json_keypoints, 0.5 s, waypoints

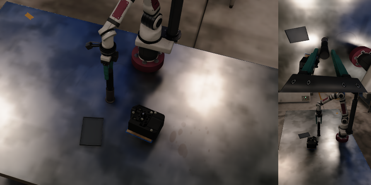R 302 -107 200, 0 2 -100, -100 0 0, 46. Camera 1371 277 1568, -59 -13 -80, -29 96 5
{"arm": {"points": [301.5, -109.2, 320.4, 334.9, -107.1, 200.5, 268.9, -107.1, 200.3]}}

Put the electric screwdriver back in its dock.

{"arm": {"points": [302.2, -109.9, 351.7, 335.1, -107.7, 231.7, 269.2, -107.6, 231.8]}}
